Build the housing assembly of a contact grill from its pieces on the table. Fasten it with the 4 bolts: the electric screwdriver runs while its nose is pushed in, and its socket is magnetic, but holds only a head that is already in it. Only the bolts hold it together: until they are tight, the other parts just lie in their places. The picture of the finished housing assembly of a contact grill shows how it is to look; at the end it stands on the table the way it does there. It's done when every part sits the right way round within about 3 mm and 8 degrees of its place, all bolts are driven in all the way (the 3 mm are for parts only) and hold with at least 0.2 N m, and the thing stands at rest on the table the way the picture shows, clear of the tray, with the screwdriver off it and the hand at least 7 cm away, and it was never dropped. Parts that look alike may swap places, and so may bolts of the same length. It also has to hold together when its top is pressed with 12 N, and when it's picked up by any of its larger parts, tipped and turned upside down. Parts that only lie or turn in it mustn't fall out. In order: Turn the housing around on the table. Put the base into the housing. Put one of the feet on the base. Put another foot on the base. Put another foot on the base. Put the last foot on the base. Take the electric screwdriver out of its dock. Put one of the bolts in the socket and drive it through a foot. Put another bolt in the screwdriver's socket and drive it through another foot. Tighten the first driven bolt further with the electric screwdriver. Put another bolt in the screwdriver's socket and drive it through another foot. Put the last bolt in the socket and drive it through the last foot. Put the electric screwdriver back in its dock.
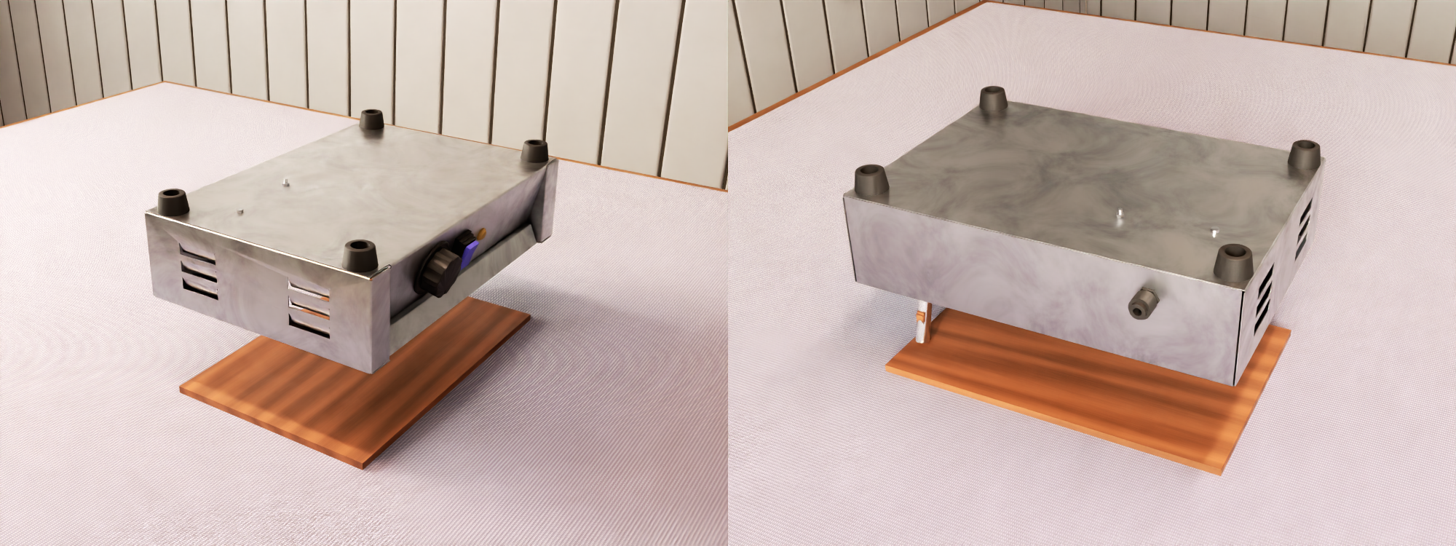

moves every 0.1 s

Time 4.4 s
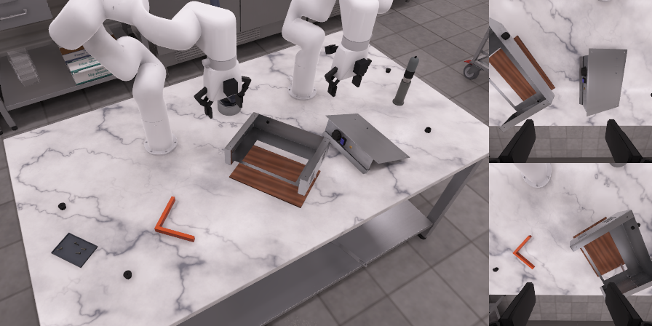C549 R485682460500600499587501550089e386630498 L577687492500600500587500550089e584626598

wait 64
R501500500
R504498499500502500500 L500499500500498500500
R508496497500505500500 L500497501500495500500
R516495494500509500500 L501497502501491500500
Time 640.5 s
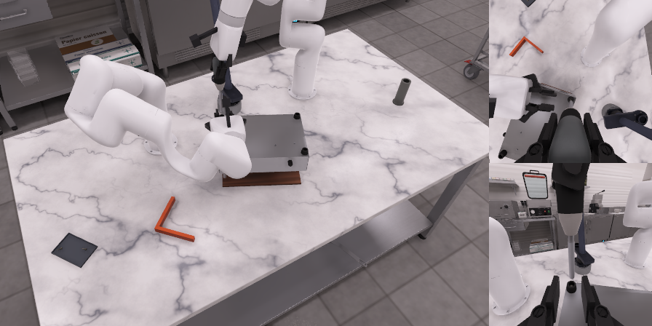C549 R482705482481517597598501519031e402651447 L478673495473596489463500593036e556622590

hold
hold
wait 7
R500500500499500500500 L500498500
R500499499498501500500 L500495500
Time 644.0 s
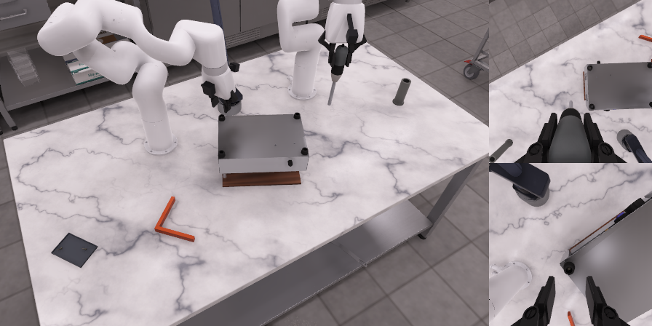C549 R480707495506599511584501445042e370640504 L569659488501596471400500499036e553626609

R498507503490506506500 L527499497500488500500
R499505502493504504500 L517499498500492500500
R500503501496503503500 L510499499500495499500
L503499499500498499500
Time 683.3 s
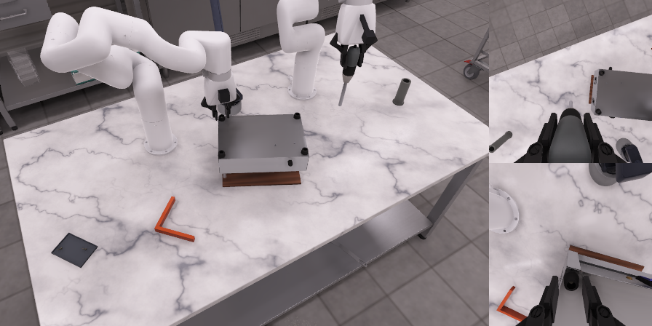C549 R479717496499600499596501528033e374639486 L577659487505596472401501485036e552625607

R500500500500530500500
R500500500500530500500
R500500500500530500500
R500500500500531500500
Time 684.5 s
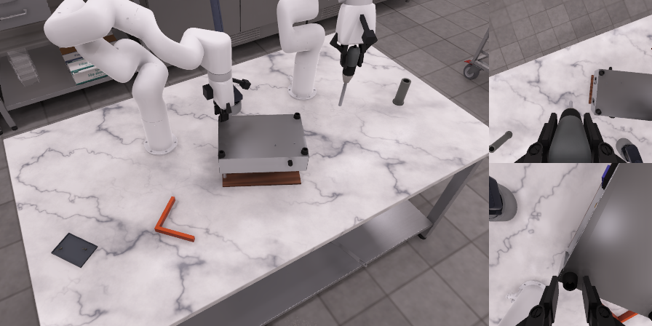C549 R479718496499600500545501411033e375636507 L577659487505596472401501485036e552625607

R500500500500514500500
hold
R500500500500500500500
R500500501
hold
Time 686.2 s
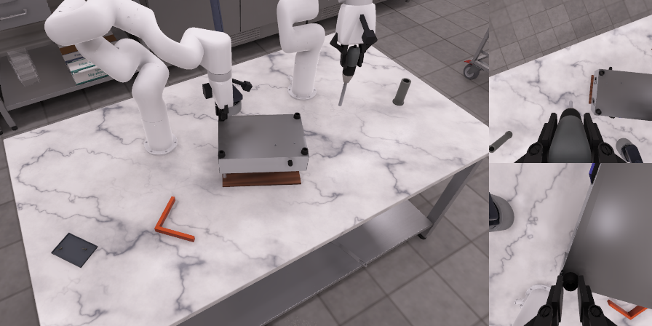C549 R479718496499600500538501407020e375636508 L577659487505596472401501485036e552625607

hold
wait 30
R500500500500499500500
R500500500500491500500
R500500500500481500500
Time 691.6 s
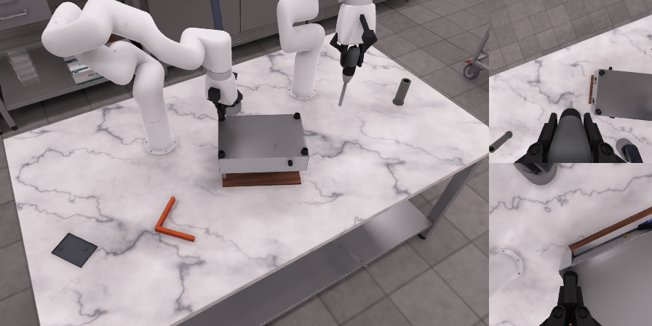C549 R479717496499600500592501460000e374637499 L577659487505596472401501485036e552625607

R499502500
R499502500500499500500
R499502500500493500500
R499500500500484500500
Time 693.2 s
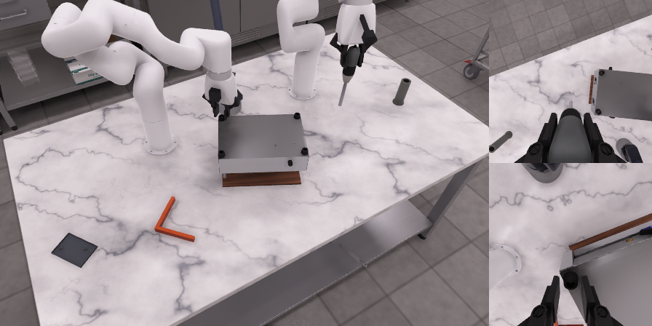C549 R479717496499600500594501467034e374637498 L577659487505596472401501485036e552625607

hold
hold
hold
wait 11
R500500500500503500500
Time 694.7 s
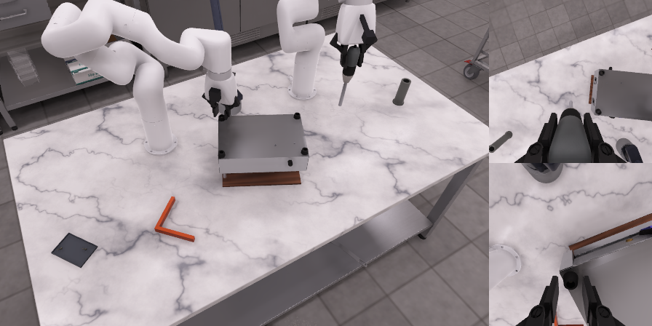C549 R479717496499600500594501467033e374637498 L577659487505596472401501485036e552625607

R500500500500512500500
R500500500500521500500
R500500500500522500500
R500500499500513500500
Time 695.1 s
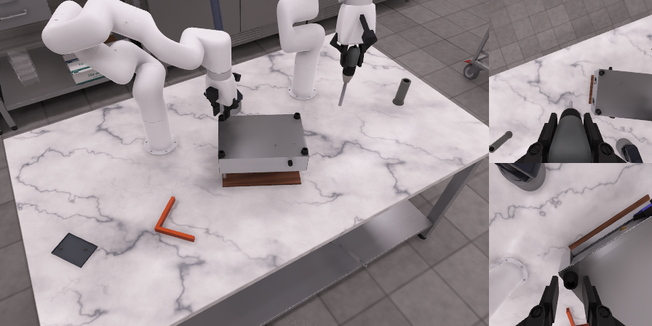C549 R479717496499600500583501445033e374637501 L577659487505596472401501485036e552625607

hold
hold
R499500500
hold
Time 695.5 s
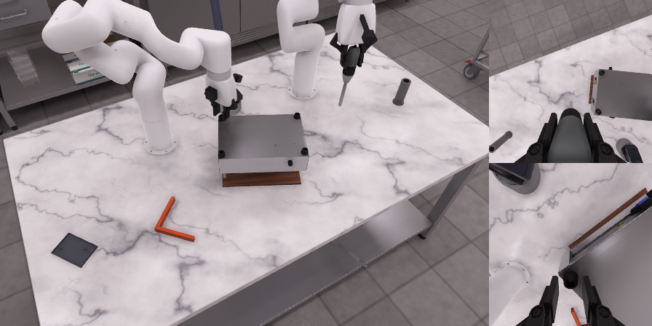C549 R479717496499600500581501442033e374637502 L577659487505596472401501485036e552625607

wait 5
R500500500500500500467
hold
hold
hold
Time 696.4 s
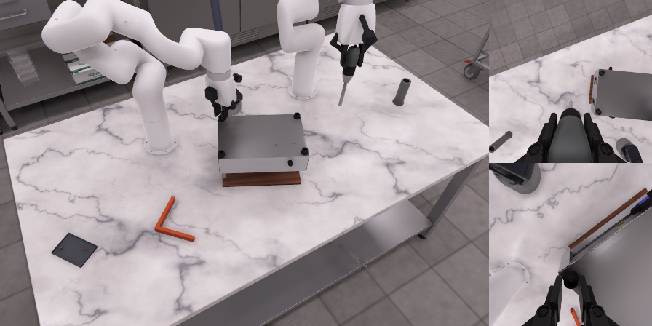C549 R479717496499600500581501442023e374637502 L577659487505596472401501485036e552625607

hold
hold
hold
hold
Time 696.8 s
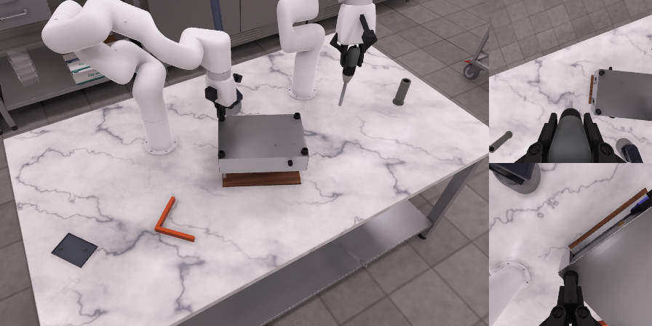C549 R479717496499600500581501442000e374637502 L577659487505596472401501485036e552625607

hold
hold
hold
hold
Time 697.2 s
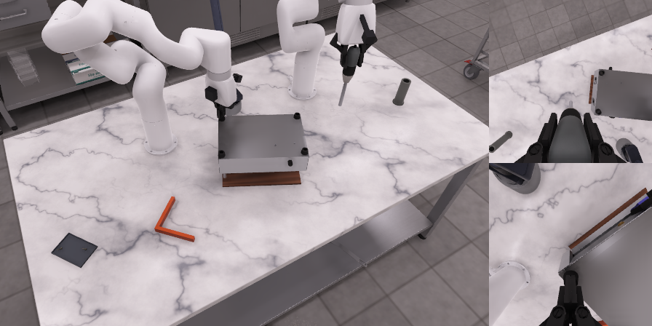C549 R479717496499600500581501442000e374637502 L577659487505596472401501485036e552625607

hold
hold
hold
hold
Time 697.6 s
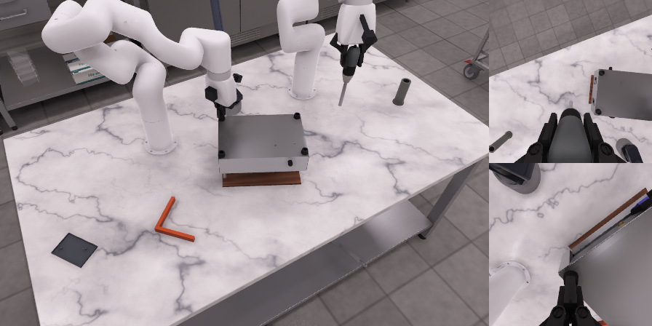C549 R479717496499600500581501442000e374637502 L577659487505596472401501485036e552625607

hold
hold
hold
hold
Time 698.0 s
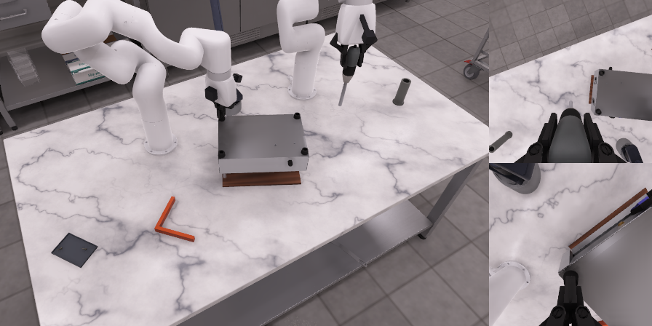C549 R479717496499600500581501442000e374637502 L577659487505596472401501485036e552625607

hold
hold
hold
hold
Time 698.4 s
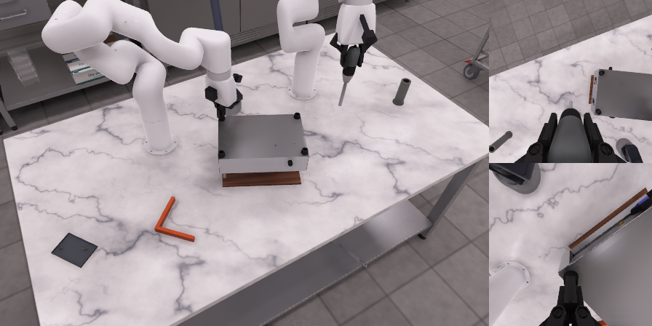C549 R479717496499600500581501442000e374637502 L577659487505596472401501485036e552625607

hold
hold
hold
hold
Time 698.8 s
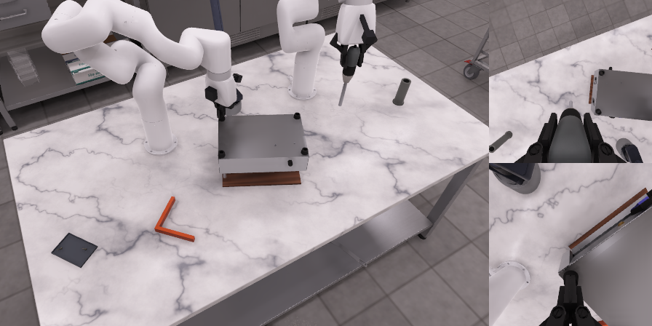C549 R479717496499600500581501442000e374637502 L577659487505596472401501485036e552625607

hold
hold
hold
hold
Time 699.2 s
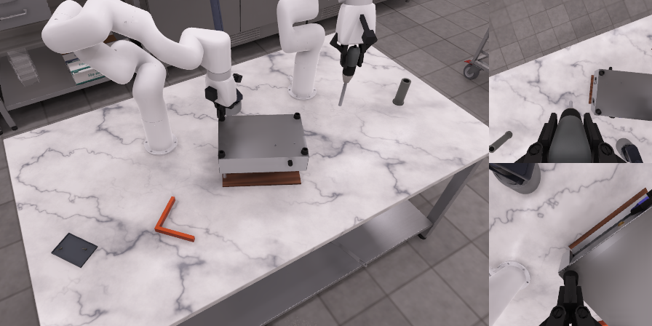C549 R479717496499600500581501442000e374637502 L577659487505596472401501485036e552625607

R500500500500500500533
hold
hold
hold
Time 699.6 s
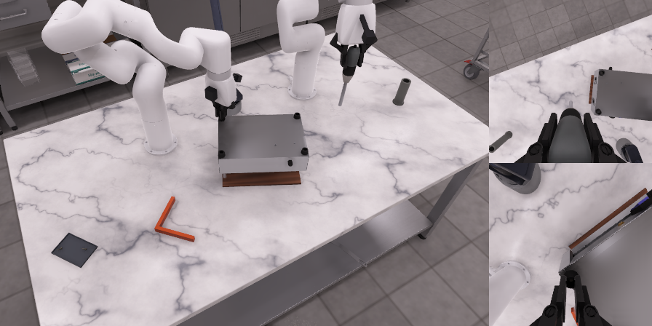C549 R479717496499600500581501442016e374637502 L577659487505596472401501485036e552625607

hold
hold
hold
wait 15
R500501500
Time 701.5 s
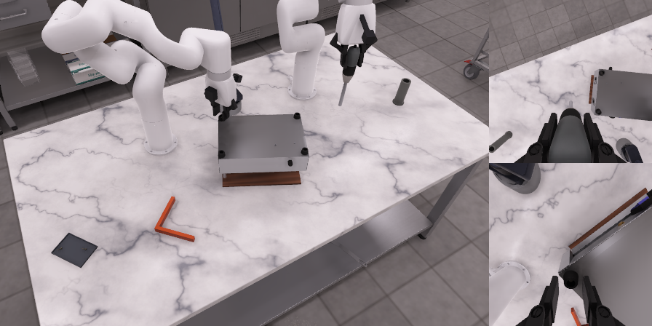C549 R479717496499600500581501442033e374637502 L577659487505596472401501485036e552625607

hold
R500501500
R500501500
hold
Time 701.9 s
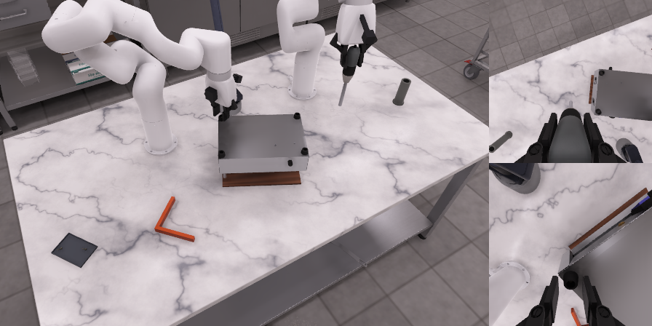C549 R479717496499600500581501442033e374637502 L577659487505596472401501485036e552625607

R500501500
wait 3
R500500500500500500467
hold
hold
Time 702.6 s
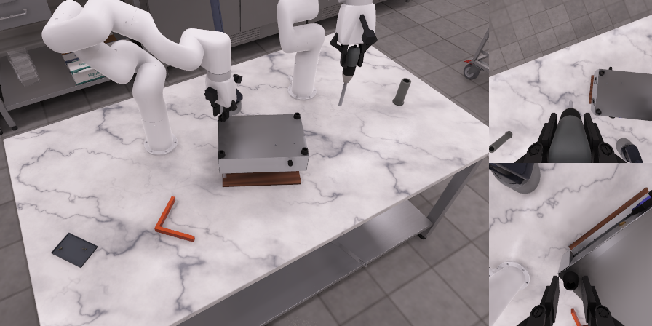C549 R479718496499600500581501442028e374637502 L577659487505596472401501485036e552625607

hold
hold
hold
hold
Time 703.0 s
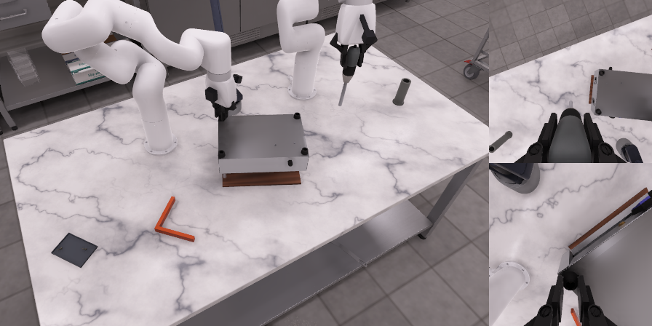C549 R479718496499600500581501442019e374637502 L577659487505596472401501485036e552625607

hold
hold
hold
hold
hold
hold
hold
hold
R500500500
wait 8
R500500500500498500500
R500500500500495500500
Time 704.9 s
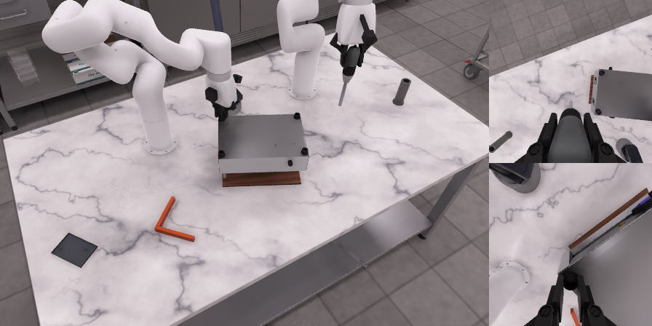C549 R479717496499600500582501443019e374637502 L577659487505596472401501485036e552625607

R500500500500492500500
R500500500500491500500
R500500500500491500500
R500500500500491500500
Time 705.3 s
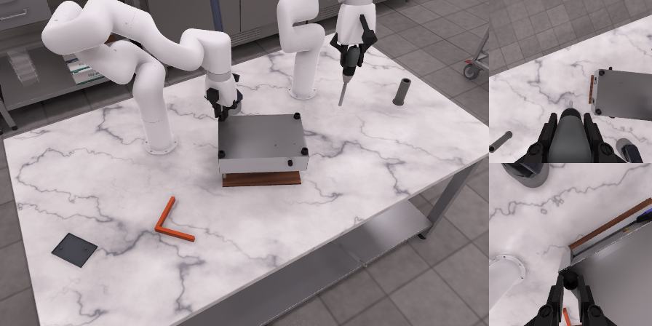C549 R479717496499600500588501453019e374637500 L577659487505596472401501485036e552625607

R500500500500491500500
R500500500500491500500
R500500500500492500500
R500501500500494500500
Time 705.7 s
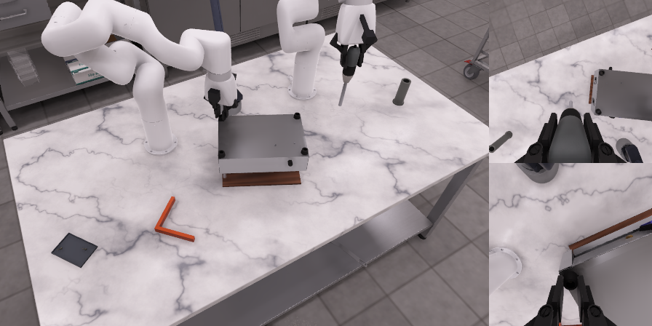C549 R479717496499600500593501462019e374637499 L577659487505596472401501485036e552625607

hold
hold
hold
R500501500500499500500
R500501500500493500500
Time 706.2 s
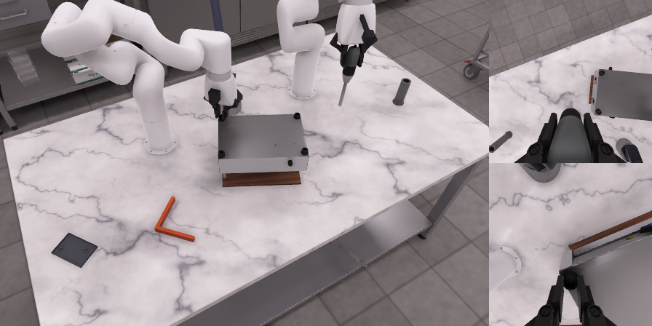C549 R479717496499600500594501465019e374637499 L577659487505596472401501485036e552625607

R500500500500484500500
R500500500500478500500
R500500500500482500500
R500500500500491500500
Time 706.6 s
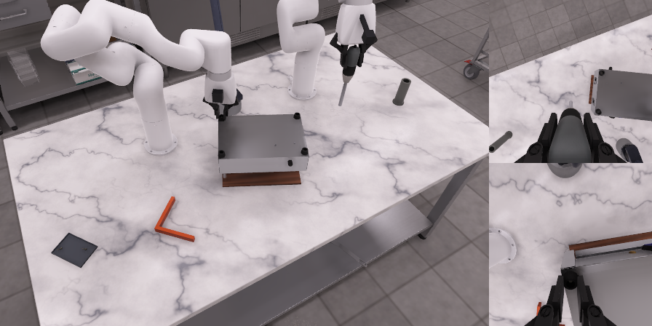C549 R479717496499600500599501490018e374637496 L577659487505596472401501485036e552625607

hold
hold
hold
R500502500500495500500
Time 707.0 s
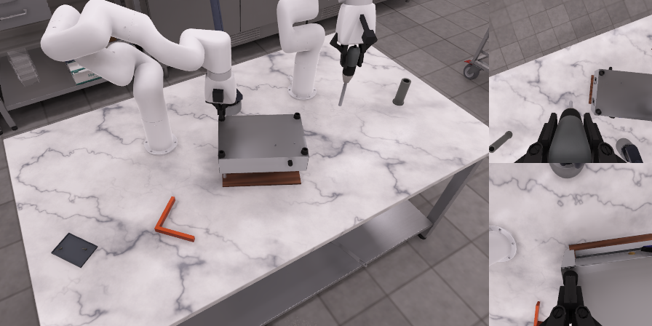C549 R479717496499600500600501491000e374637495 L577659487505596472401501485036e552625607

R500502501500486500500
R499502501500479500500
R499502500500482500500
R500500500500505500500
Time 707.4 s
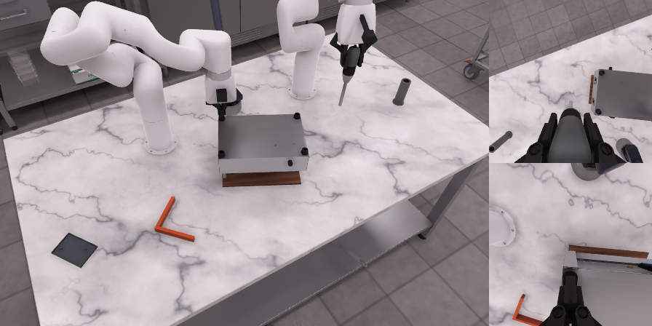C549 R480717496500600500599500515000e374638492 L577659487505596472401501485036e552625607

hold
hold
hold
hold
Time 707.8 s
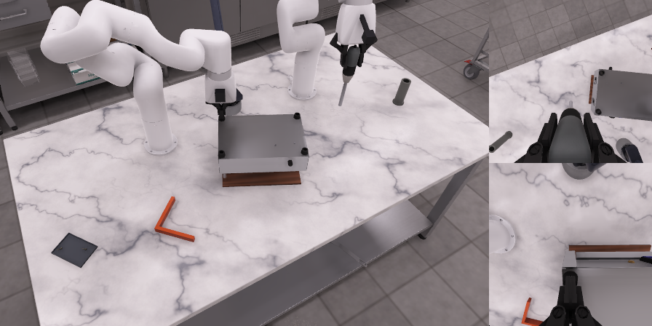C549 R479717496500600500600501504000e374638493 L577659487505596472401501485036e552625607

R500500500500500500527
hold
hold
hold
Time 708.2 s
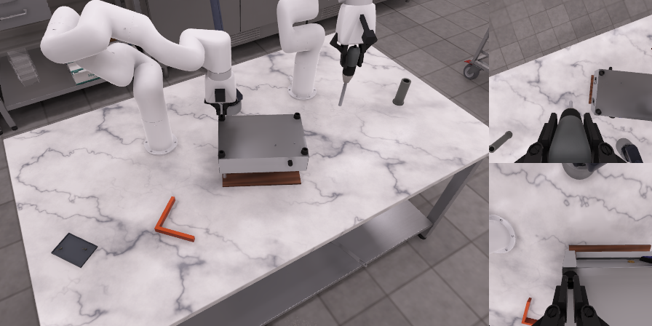C549 R480717496500600500600500504013e374638493 L577659487505596472401501485036e552625607

hold
hold
hold
hold
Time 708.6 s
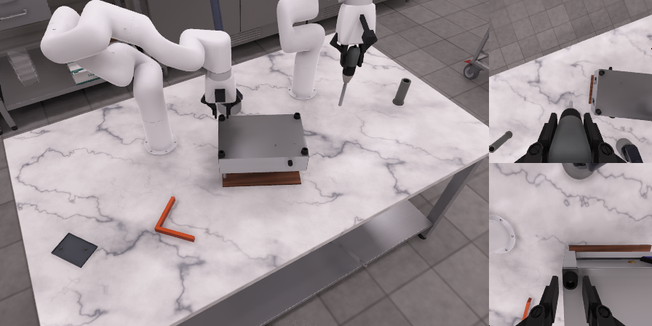C549 R479717496499600500600501504033e374638493 L577659487505596472401501485036e552625607

hold
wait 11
R500500500500502500500
R500500500500510500500
R500500500500519500500
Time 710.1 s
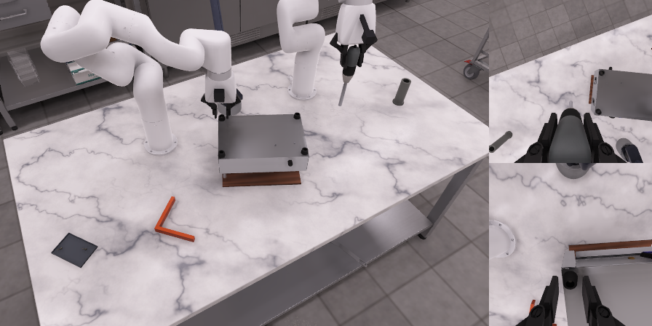C549 R480717496500600500600500494033e374638494 L577659487505596472401501485036e552625607

R499500500500522500500
R499500500500514500500
R500500500500505500500
hold
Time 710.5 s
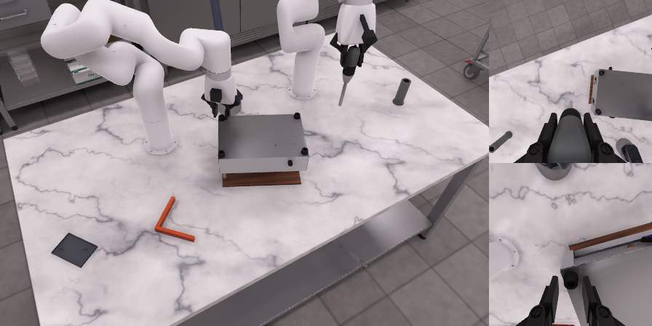C549 R479717496499600500597500477033e374637497 L577659487505596472401501485036e552625607

hold
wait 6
R500500500500500500467
hold
hold
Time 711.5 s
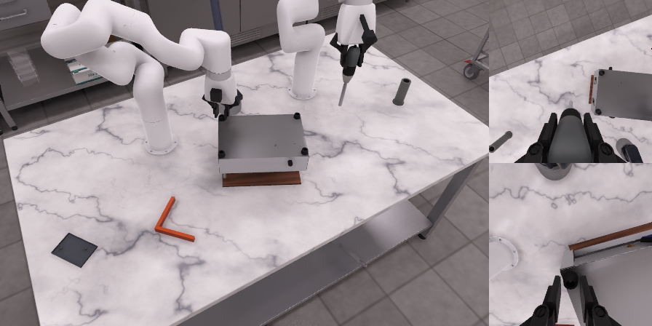C549 R479717496500600500597500477022e374637498 L577659487505596472401501485036e552625607

hold
hold
hold
hold
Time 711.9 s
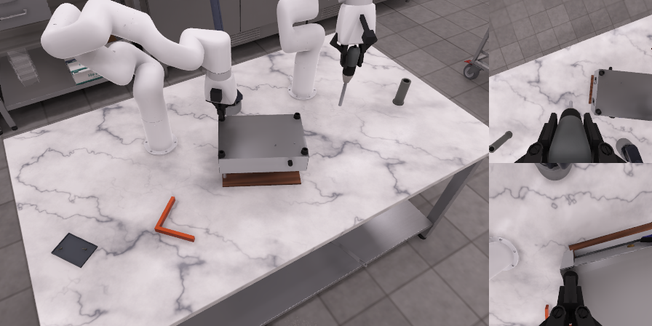C549 R479717496499600500597500477000e374637498 L577659487505596472401501485036e552625607

hold
hold
hold
hold
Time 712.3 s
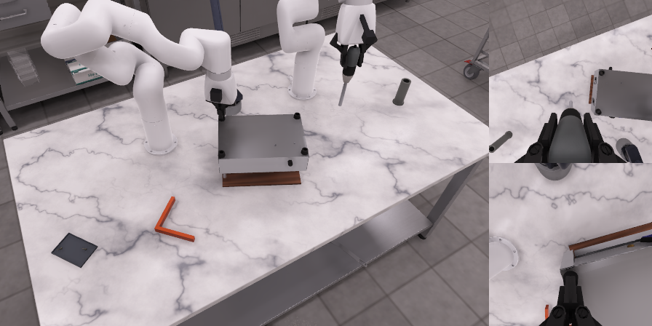C549 R479717496500600500597500477000e374637498 L577659487505596472401501485036e552625607

hold
hold
hold
hold
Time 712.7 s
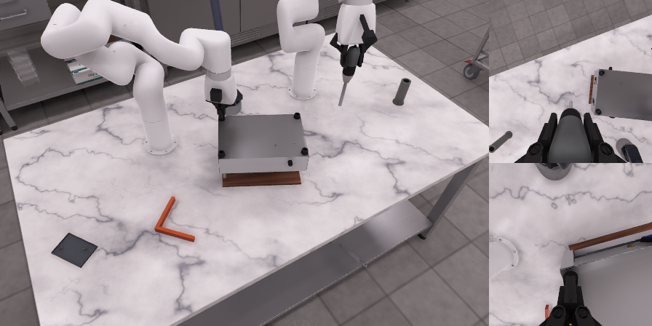C549 R479717496500600500597500477000e374637498 L577659487505596472401501485036e552625607

R500500500500500500533
hold
hold
hold
